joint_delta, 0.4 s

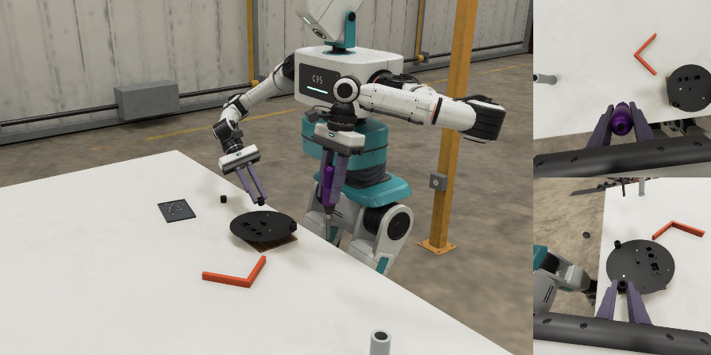R joints 33 51 -56 119 -94 59 -28, 334 -46 79, -8 71 -70, 96 -13 -23, 20. L joints 94 82 -80 131 -88 94 -128, 360 334 235, 17 0 -98, 5 -100 0, 33. Torso joints 359. Base. Camera 1081 1237 751, -48 -79 -38, -85 52 -2

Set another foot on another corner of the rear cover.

R475495482518446457366480 L501500501500501501501490 B500500500
